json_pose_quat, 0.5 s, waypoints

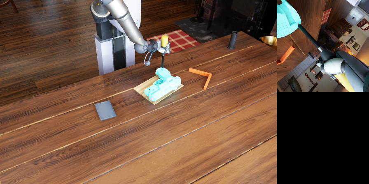R 380 101 171, 56 80 -21, -83 54 -17, 0, tips 31 50 88, 16 28 67, 5 26 65, -7 22 62. Base. Camera 1259 -654 884, -63 39 -67, 52 85 1
{"arm": {"position": [0.380, 0.101, 0.171], "rotation": [0.580, -0.417, 0.657, 0.239], "gripper": 0.000, "thumb": [0.031, 0.050, 0.088], "index": [0.016, 0.028, 0.067], "middle": [0.005, 0.026, 0.065], "ring": [-0.007, 0.022, 0.062]}, "base": [0.000, 0.000, 0.000]}

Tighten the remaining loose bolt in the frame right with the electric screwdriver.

{"arm": {"position": [0.380, 0.101, 0.167], "rotation": [0.580, -0.417, 0.658, 0.238], "thumb": [0.029, 0.061, 0.082], "index": [0.016, 0.037, 0.041], "middle": [0.005, 0.035, 0.041], "ring": [-0.009, 0.036, 0.039]}}
